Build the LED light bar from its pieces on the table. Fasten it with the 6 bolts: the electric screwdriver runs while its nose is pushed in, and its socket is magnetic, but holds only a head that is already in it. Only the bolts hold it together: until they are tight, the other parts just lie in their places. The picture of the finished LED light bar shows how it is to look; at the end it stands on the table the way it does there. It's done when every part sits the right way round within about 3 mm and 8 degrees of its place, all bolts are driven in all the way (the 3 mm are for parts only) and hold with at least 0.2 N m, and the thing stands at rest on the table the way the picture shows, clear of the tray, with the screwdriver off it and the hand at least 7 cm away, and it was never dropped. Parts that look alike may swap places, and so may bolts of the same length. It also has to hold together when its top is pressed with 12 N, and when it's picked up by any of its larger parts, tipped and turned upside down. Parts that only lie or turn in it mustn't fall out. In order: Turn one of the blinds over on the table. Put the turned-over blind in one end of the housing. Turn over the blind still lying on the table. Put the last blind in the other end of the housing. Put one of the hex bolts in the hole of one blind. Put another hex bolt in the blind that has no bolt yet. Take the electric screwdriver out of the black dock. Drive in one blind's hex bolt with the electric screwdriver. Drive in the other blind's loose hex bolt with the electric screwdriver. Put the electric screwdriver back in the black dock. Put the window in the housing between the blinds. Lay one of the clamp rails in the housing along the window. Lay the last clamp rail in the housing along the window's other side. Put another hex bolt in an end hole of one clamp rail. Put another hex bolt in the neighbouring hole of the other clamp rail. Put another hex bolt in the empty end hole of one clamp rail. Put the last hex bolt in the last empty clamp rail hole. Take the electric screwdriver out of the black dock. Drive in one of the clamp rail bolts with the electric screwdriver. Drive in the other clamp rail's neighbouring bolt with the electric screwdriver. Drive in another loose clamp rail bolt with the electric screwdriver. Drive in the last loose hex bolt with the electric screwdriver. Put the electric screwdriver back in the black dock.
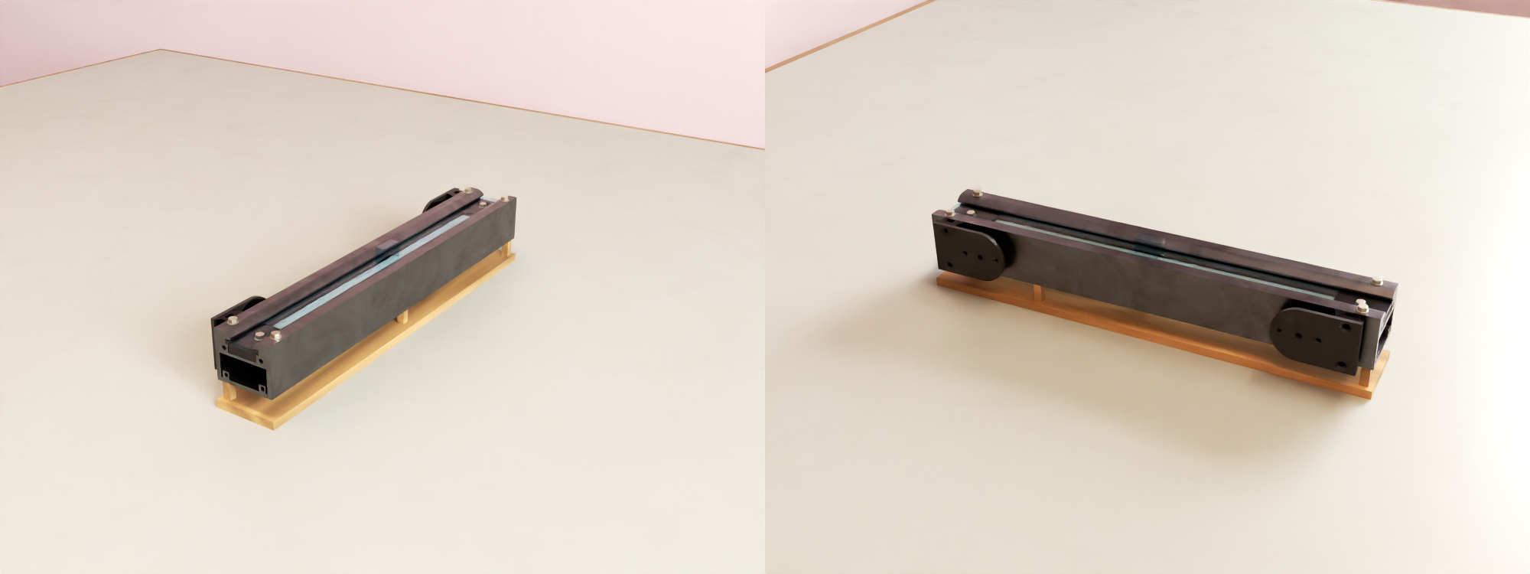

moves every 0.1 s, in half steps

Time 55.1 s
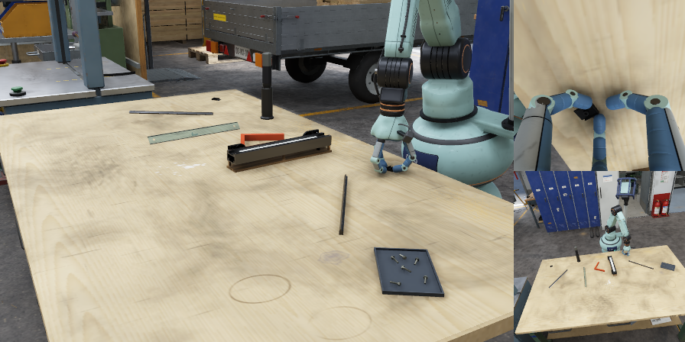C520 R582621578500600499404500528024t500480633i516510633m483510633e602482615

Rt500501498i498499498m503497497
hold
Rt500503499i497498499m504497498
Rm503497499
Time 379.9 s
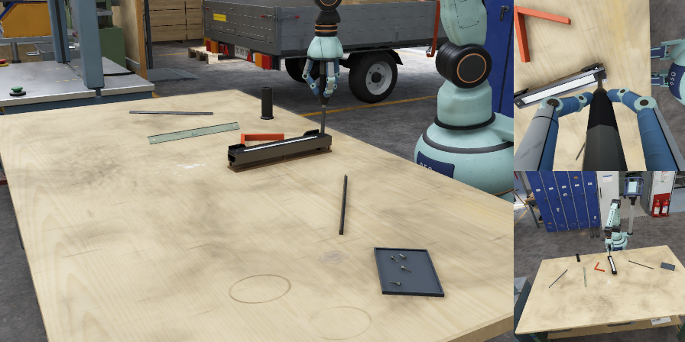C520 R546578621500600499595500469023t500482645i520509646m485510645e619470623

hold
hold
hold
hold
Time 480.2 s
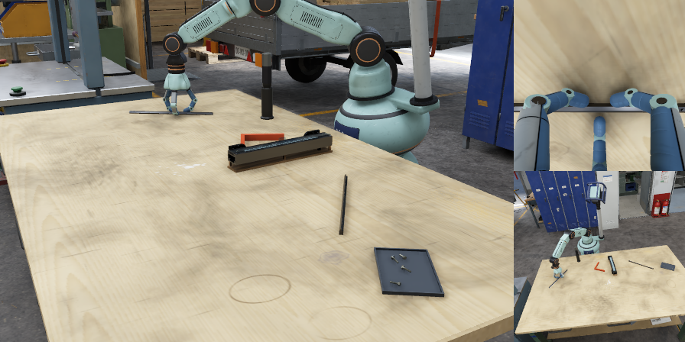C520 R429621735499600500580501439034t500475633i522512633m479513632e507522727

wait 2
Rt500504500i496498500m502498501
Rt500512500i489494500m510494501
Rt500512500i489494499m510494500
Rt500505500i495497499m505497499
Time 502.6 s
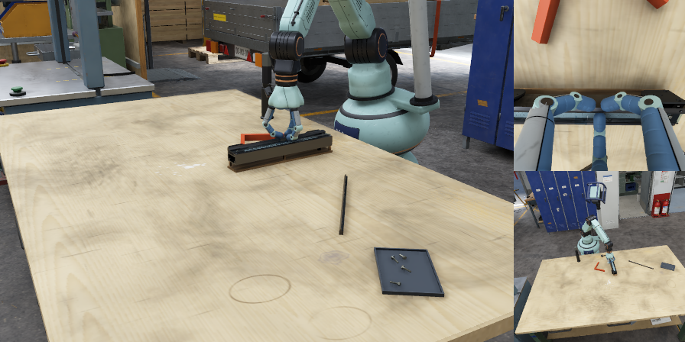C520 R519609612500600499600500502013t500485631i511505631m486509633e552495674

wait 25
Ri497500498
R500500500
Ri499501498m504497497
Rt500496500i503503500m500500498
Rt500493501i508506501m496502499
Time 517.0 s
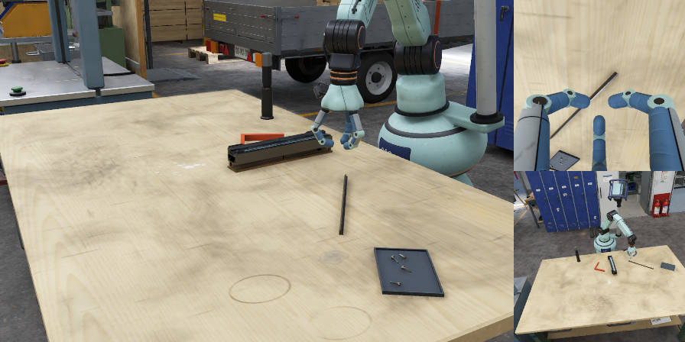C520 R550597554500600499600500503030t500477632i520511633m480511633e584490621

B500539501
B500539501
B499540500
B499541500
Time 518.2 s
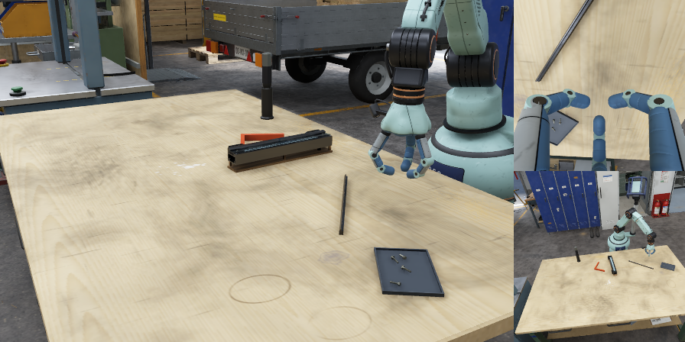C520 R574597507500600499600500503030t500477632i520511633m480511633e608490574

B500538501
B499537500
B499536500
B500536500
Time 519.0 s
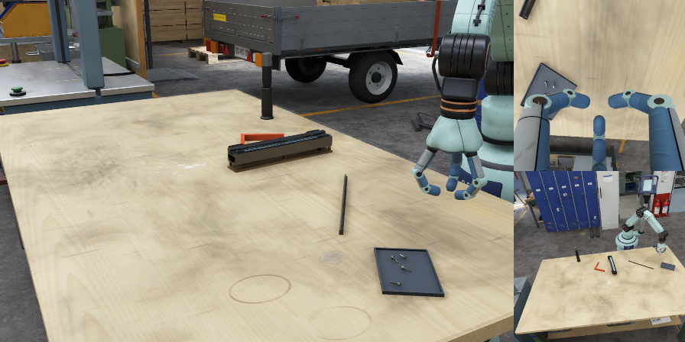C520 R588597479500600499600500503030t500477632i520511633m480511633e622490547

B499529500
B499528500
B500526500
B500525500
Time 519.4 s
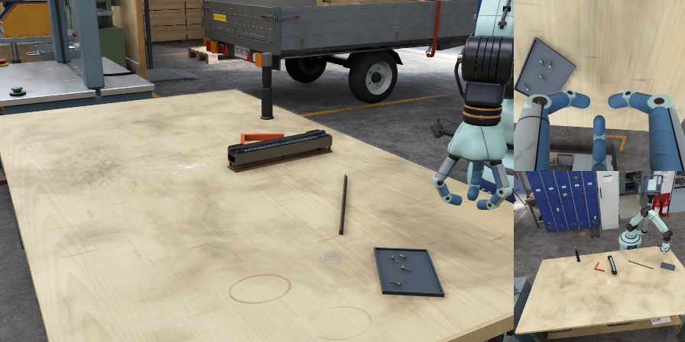C520 R594597469500600499600500503030t500477632i520511633m480511633e628490536

B500523500
B500522501
B500520501
B500518500
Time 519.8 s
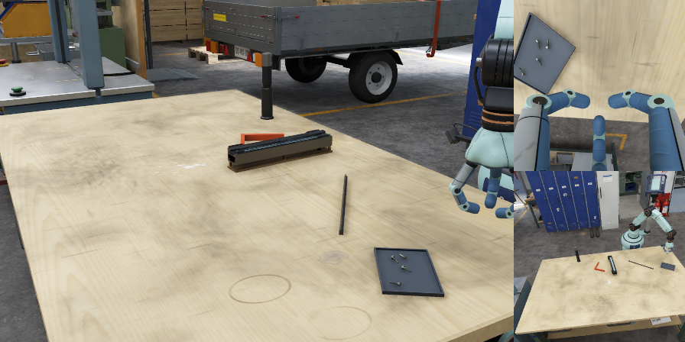C520 R598597460500600499600500503030t500477632i520511633m480511633e632490527

B500516500
B499514500
B499512500
B500511500
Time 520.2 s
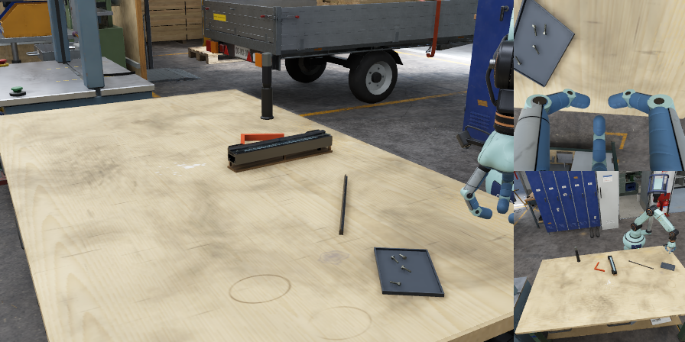C520 R601597456500600499600500503030t500477632i520511633m480511633e636490522

B500509500
B500507500
B500504500
B500502500
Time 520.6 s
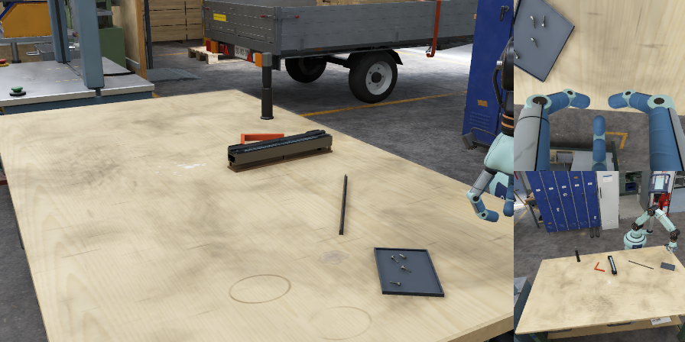C520 R602597453500600499600500503030t500477632i520511633m480511633e637490519

hold
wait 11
R499500503500502500500t500492500i507504500m493504500
R495500513500508500500t500488506i518510513m483510513
R490500526500516500500t500480513i518510512m483510512
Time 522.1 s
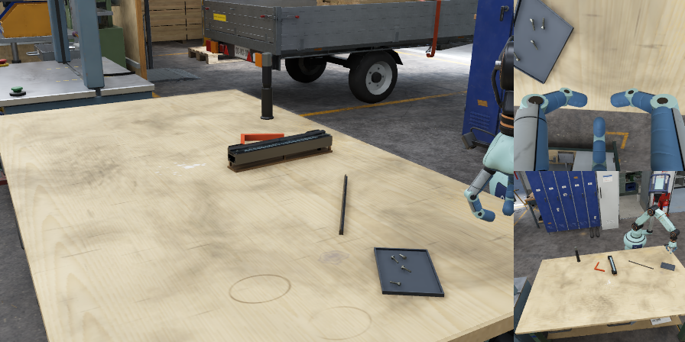C520 R602597454500600499600500501044t500470634i526515636m474515636e637490519

R486498539500526500500t500482513i515509510m486508510
R483500551500532500500i508505504m492505504
R475502563500534500500
R470504576500534500500m498501501
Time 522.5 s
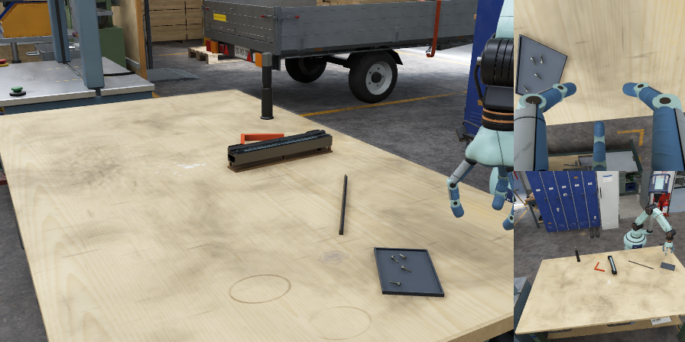C520 R598597465500600499598500478079t500453647i541524646m459524646e637486526

R466502589500534500500
R465500596502534499500
R461502597502534499500
R460504598503534501500
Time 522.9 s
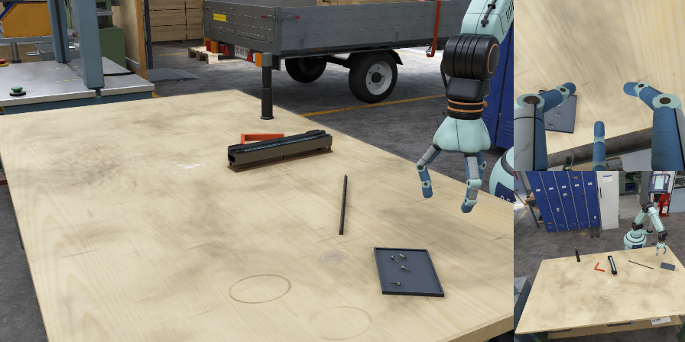C520 R590598485500600499589499454080t500452647i542524647m458524647e636482535

R461506595501534502500
R463508592500534500500
R463508592502534499500
R463510590503534501500
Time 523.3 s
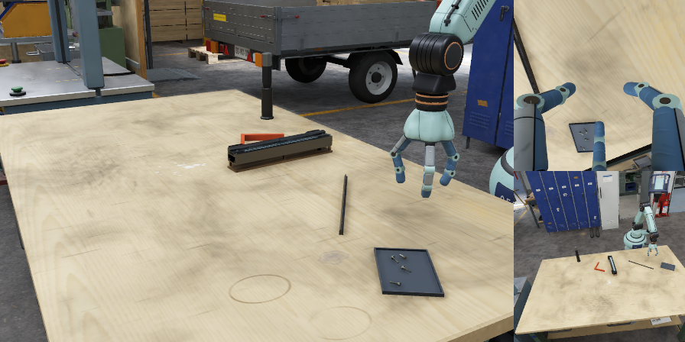C520 R582600505500600498574499433080t500452647i542524647m458524647e635480543

R460510594503534501500
R460512598502534499500
R461514597502534499500
R465516596501534502500
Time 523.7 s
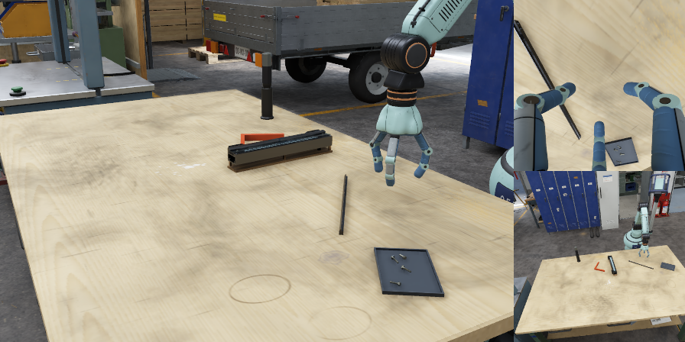C520 R573602526500600499554499416080t500452647i542524647m458524647e632480548

R465522596501534502500
R464524594503534501500
R462526588503534501500
R462524579503534501500
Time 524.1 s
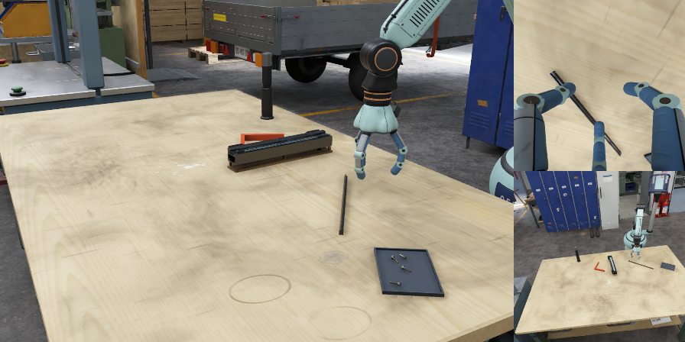C520 R565607547499600499530499405080t500452647i542524647m458524647e625483554

R466522572502534499500
R471522565500534500500
R479520553501534502500
R485518541503532501500
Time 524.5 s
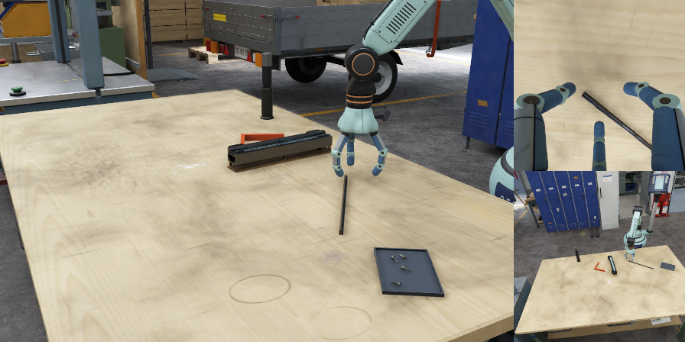C520 R558612561500600499504499400080t500452647i542524647m458524647e618487559

R490516526503524501500
R492512517501516502500
R497506508500508500500
R499502503
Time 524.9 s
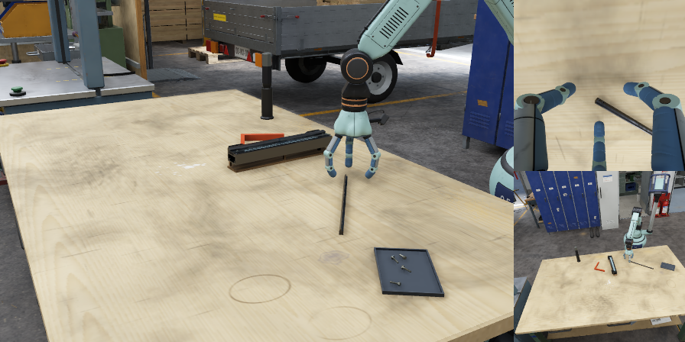C520 R557614565499600500491500400080t500452647i542524647m458524647e616489560

hold
hold
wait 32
R501498497500498500500t500494500i505503500m495503500
R502494488500486500500t500482500i515509500m485509500
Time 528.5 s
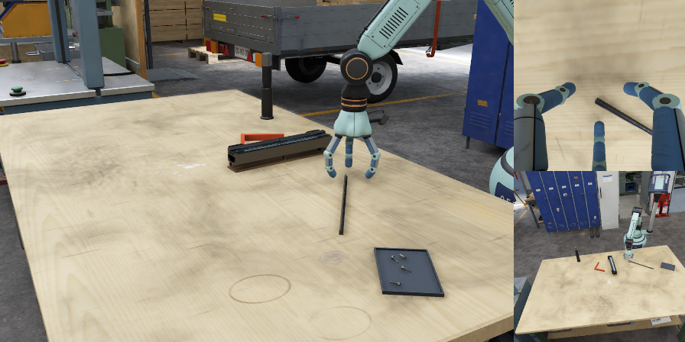C520 R557614565499600500492500400082t500451647i543525647m458524647e616489560

R505492476500472500500t500470500i525514500m475515500
R508488464499456498500t500474500i523513500m476514500
R511484454499442498500t500484499i515509499
R509480440499436498500t500493499
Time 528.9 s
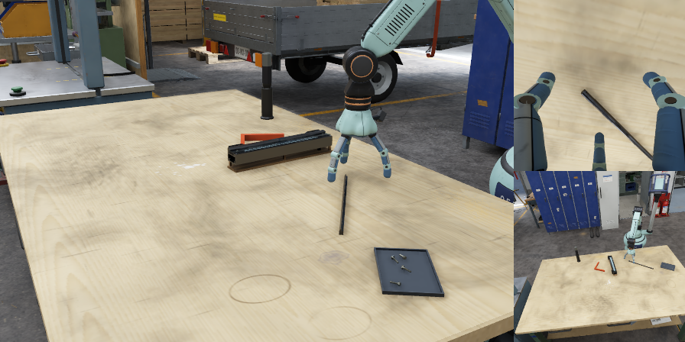C520 R558612557500600500523500403142t500420647i569540647m431540647e618487557

R511480424499436498500
R511482410497434499500t500499500
R513484405497436499500
R513494414497436499500
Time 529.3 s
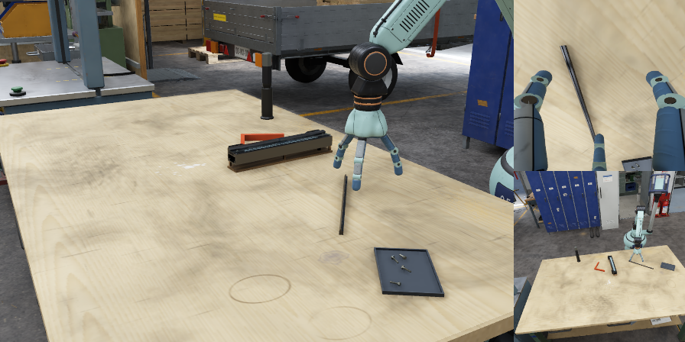C520 R561608539501600500567499425142t500418647i571541647m429541647e622485551

R510504428497434499500
R509514444497434497500
R509520459497438497500
R506520473497450499500
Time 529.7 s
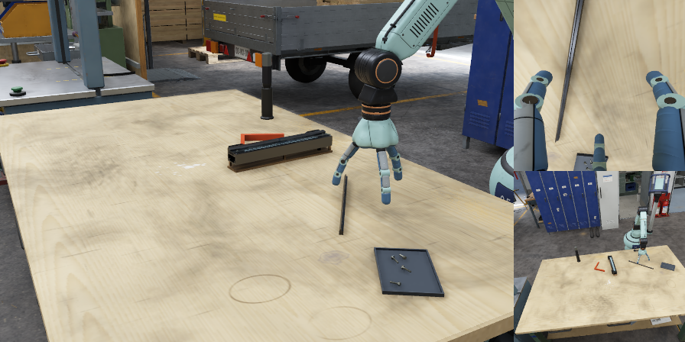C520 R563610527503600499592497461142t500418647i571541647m429541647e621488546

R503516486498464501500
R501510493498482501500
hold
hold
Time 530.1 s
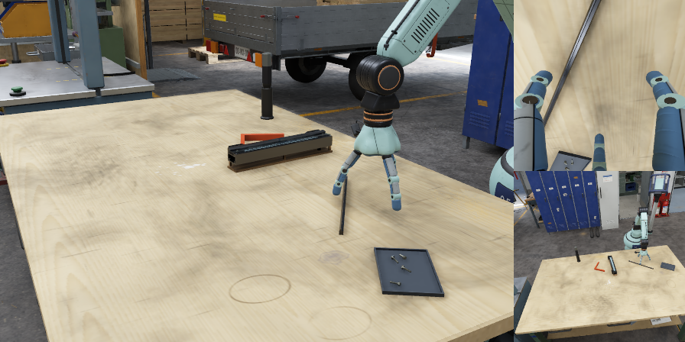C520 R564612524503600499598497482142t500418647i571541647m429541647e620489545

R501500502500500500500
hold
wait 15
R500504500
R502508499
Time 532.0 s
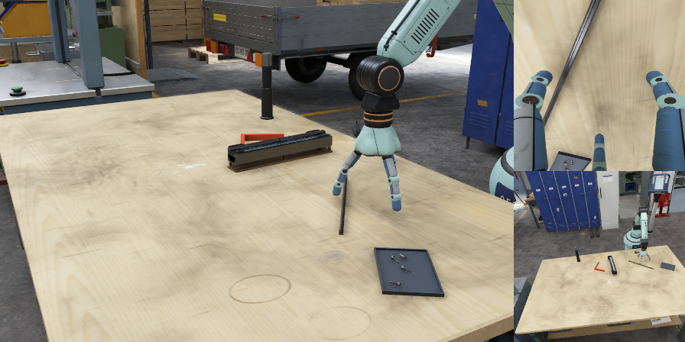C520 R564613524503600499598497482142t500418647i571541647m429541647e620489545

R502510499
R504510500
R506510499
R508506499
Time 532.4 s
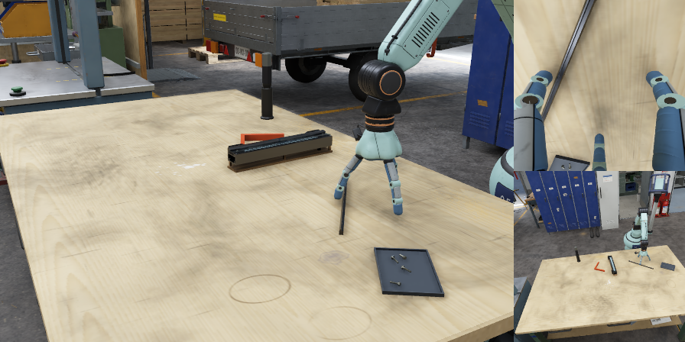C520 R565615524503600499598497482142t500418647i571541647m429541647e619489544

R509504501
R511500500
R510500498
R508500499
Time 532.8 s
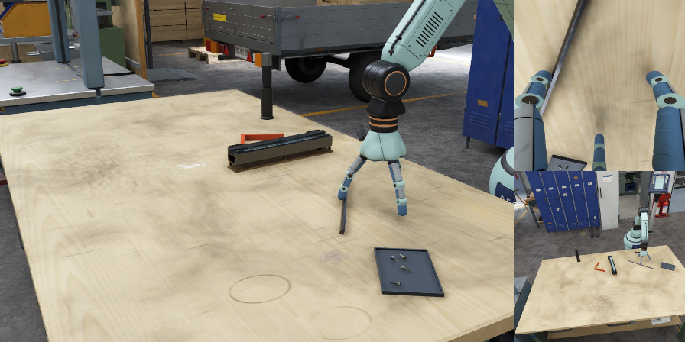C520 R567615524502600499598498482142t500417647i571541647m429541647e620489544

R506500499t500501500
R508500499
R507500497
R506498498
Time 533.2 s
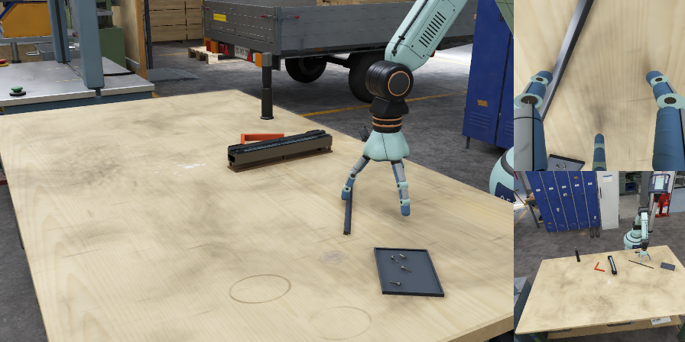C520 R568615524502600499598497482142t500418647i571541647m429541647e621488544

R506498498
R504498500
R503496501
R503494501
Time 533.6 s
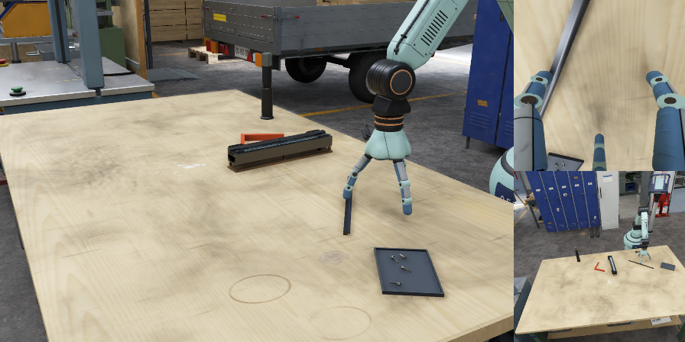C520 R569614524502600499598498482142t500418647i571541647m429541647e622487544

R502492499
R500492500
R500492500
R500494500
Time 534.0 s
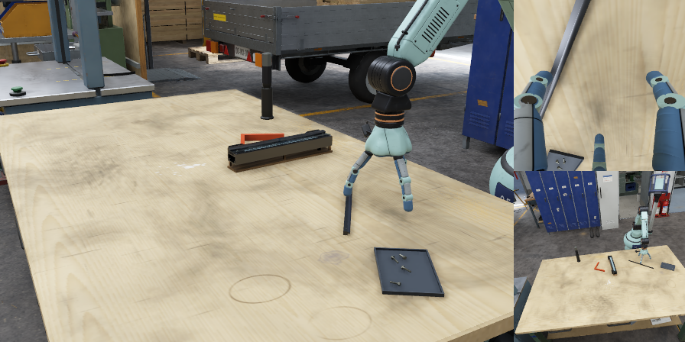C520 R569613524503600499598497482142t500418647i571541647m429541647e623487545

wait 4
Rt500501500i499499500m501500500
R498496501500502500500t500512500i490494500m510494500
R498492501500508500500t500512500i490494500
R498492501500524500500t500510499i491494499m509495499
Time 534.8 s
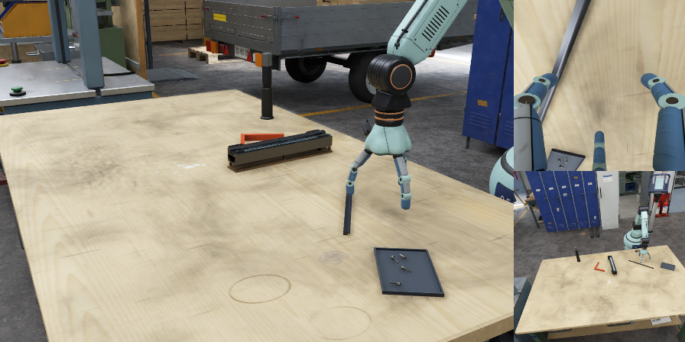C520 R569612524503600499598497480128t500428647i562536647m438536647e623486545

R500492500502542499500t500507499i491495499m508495499
R500494500502556499500t500506500i490494500m509495500
R497496499503562501500t500505500i489494500m510494500
R496496500503564501500t500506500i489494500m510494500
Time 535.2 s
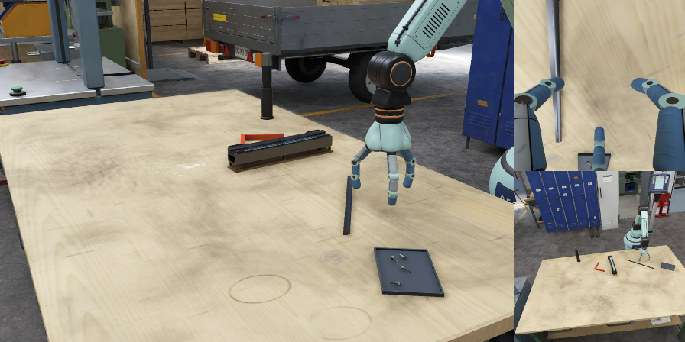C520 R569610524502600499582498443106t500436646i551529647m448530647e624486545

R495496498502562499500t500507500i489494500m510494500
R495496498502562499500t500508500i489494499m510494500
R495496498503562501500t500508500i490494495m510494497
R495496498501564502500t500509500i490494491m510494493
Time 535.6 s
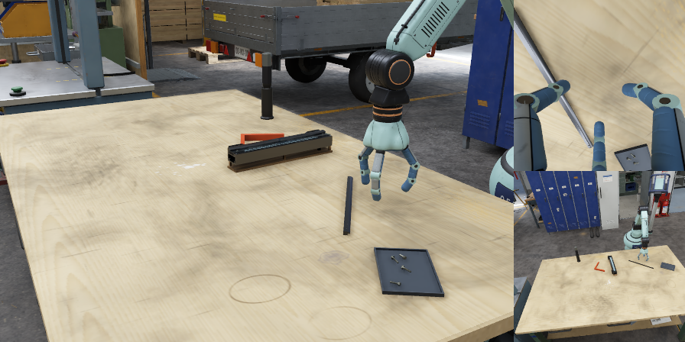C520 R568610523502600499547499412081t500445646i538522645m460523646e624486545

R493498499500564500500t500509500i489493487m510494489
R492498497502564499500t500511497i490494491m511494489
R492498497502564499500t500512493i490494495m510494493
R492500497502564499500t500512490i492495499m510495497
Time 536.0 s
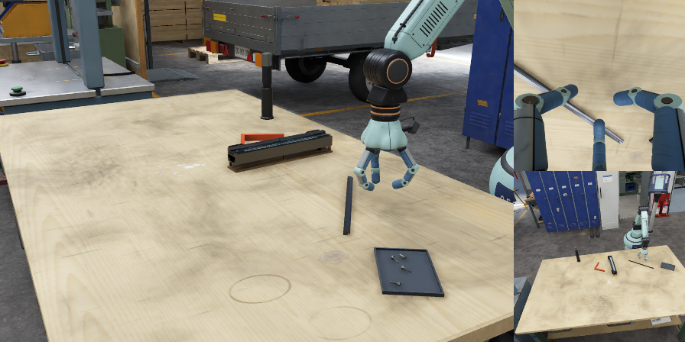C520 R566609522502600499500499400051t500459643i525514633m473515634e623486545

R493500499503562501500t500512489i495497499m508496498
R490500498503562501500t500510493i497498500m505497499
R490500498500564500500t500508497
R490502498500564500500t500506499
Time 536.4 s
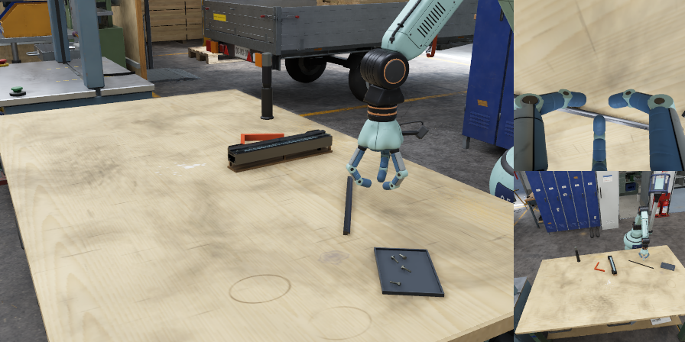C520 R564609522501600499454500411033t500472633i520511633m481511633e622487545

R489502496503564501500t500505499
R489502496503564501500t500499501i499500500
R488504498500564500500t500502500
R488504498500564500500t500502500
